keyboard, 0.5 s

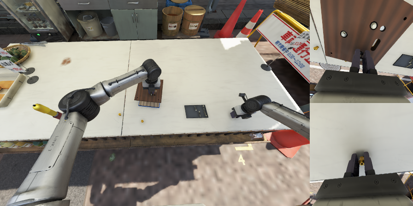R 533 649 241, 0 100 0, 100 0 4, 16. L -22 534 359, -4 100 0, 100 4 5, 11. Base. Head -2 63. Camera 671, 0 89 45, 100 0 0

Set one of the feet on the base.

R> x6 L> f3 x3
